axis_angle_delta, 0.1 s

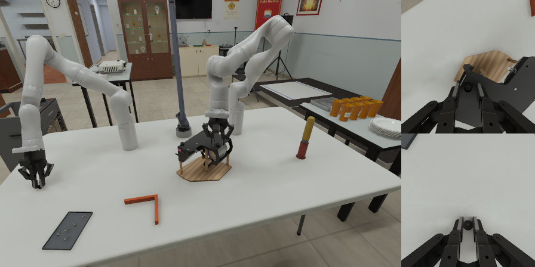R 301 -709 790, 50 0 -87, 2 -100 1, 16. L 437 76 956, 1 0 -100, -42 -91 -1, 30. Camera 1146 -181 1410, -85 22 -49, 25 97 -1

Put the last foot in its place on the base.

right position: 0.0 0.0 0.3; gripper: 0.0
left position: 0.0 0.0 0.3; rotation: 0.87 0.48 0.13 0.1
